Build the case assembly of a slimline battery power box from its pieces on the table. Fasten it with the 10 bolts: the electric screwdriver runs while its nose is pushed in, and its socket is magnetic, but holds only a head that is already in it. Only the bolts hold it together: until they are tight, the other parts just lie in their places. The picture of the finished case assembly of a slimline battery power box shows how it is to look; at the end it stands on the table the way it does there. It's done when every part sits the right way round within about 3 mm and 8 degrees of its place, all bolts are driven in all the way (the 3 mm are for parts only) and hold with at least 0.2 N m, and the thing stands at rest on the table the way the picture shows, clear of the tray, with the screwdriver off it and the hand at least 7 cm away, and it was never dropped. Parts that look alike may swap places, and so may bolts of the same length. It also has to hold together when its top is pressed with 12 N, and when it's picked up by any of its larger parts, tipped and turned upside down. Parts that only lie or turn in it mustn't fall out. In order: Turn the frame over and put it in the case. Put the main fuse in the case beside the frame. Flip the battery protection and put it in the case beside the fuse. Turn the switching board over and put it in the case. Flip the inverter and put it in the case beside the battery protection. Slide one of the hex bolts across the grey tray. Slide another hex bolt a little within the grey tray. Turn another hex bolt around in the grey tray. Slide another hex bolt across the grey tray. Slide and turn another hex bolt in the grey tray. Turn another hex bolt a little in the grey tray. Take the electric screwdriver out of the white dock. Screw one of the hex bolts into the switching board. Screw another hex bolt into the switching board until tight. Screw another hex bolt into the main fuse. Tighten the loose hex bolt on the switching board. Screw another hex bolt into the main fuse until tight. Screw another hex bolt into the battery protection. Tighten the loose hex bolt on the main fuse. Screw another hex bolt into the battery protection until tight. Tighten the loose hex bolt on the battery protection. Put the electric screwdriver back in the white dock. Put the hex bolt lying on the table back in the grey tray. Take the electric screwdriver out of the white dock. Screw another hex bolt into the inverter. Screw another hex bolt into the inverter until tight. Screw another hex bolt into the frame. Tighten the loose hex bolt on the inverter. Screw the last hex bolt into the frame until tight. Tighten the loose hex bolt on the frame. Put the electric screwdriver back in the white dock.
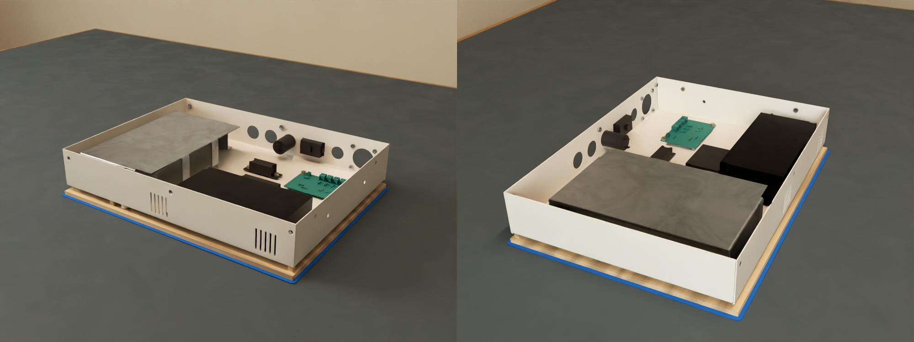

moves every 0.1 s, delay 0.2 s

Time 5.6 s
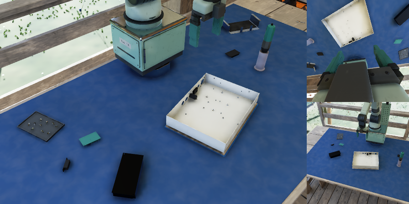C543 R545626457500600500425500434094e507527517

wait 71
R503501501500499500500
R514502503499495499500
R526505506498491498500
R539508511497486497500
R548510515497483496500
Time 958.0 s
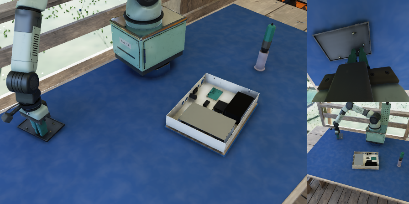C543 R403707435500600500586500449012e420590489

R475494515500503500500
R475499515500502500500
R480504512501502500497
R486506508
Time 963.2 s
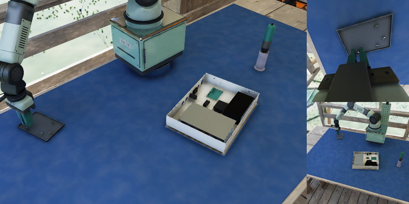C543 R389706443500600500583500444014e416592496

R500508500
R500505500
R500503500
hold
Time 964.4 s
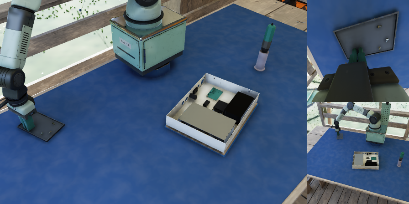C543 R389710442500600500583500444006e415595495

R500499500500500500506
R500497500
hold
hold
hold
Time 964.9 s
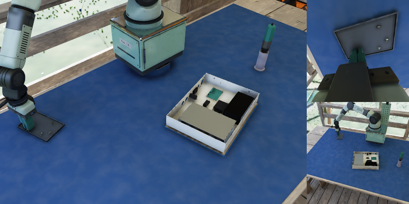C543 R389710442500600500583500445006e415595495

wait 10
R500498500
R500494500
R500493500500503500500
R501496501500511500500
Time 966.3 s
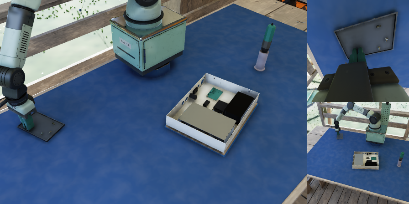C543 R389709442500600500583500445006e416594495

R502499501500517500500
R502499501500519500500
R503500501500519500500
R502500501500518500500
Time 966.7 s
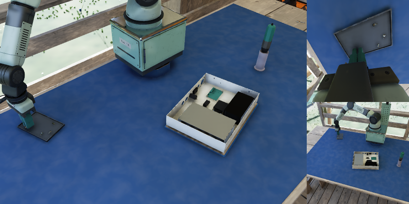C543 R389707443500600500572500431006e417592494

R501501500500515500500
R500504500
R500507500
R500506500500500500500
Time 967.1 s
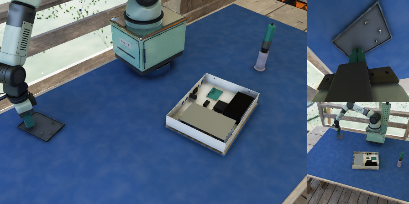C543 R390708443500600500554500416006e418591493

R500504500
hold
hold
hold
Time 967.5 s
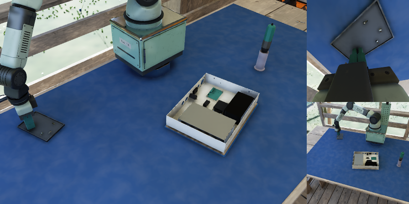C543 R390710443500600500553500415006e418592492

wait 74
R500500500500500500514
R500500500500500500508
hold
hold
R500500500500500500497
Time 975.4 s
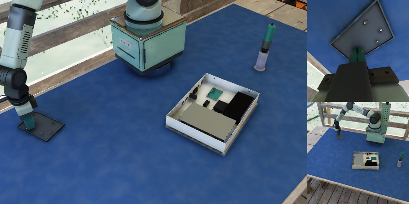C543 R390710443500600500554500416019e418592492

hold
R500500500500500500497
hold
R501498499500500500497
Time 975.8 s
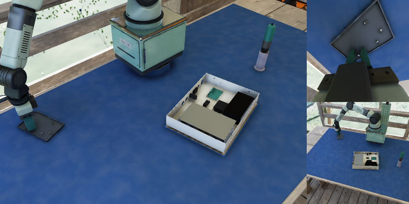C543 R390710443500600500554500416017e418592492

R503488498
R508479494501501499539
R521480484501501498500
R536487473502501496500
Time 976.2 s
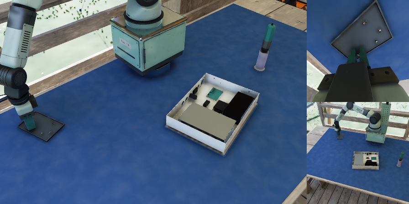C543 R391707442500600500553500415014e419589492

R543493469503502496500
R545495469503502496500
R549497470502502496500
R549498472502502496500
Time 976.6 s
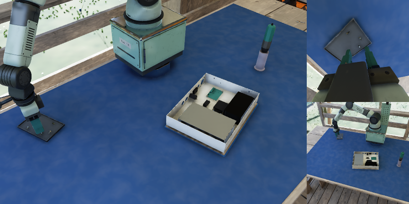C543 R406702431505600503551500414056e426587483

R548497475502502496500
R550496476502502496500
R553496478502502496500
R554496479502501496500
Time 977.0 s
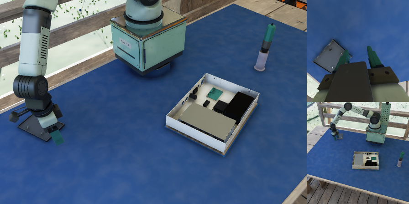C543 R427700420511599506549500413056e434587474

R554495481502501496500
R552495484502502496500
R555495485502502496500
R554495487502502496500
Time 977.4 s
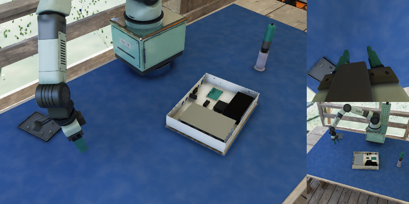C543 R449698411516598509547500412056e443586466

R557494490502502496500
R558494493502502496500
R557495496502502496500
R558496498502502496500
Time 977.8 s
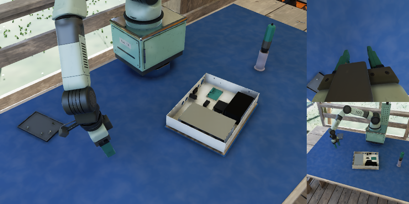C543 R473696406522597511544500410056e453585460

R557497500502502496500
R558497502501501495500
R556497505501501495500
R555497508502502496500
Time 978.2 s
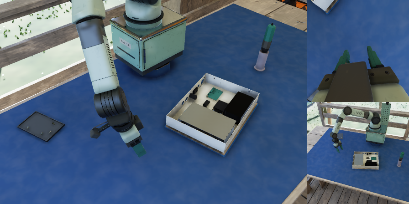C543 R498694406528595513542500409056e463585456

R554496509502502496500
R552495512502502496500e517498496
R553494515501502496500
R553493518501502496500
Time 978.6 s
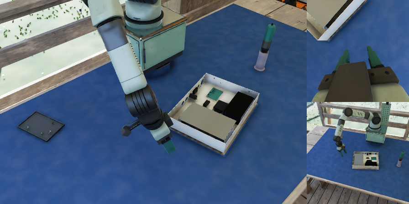C543 R521693409534593515540500408056e472584453

R552494520502502495500
R552495523502501495500
R552495526502501496500
R550495527501502496500
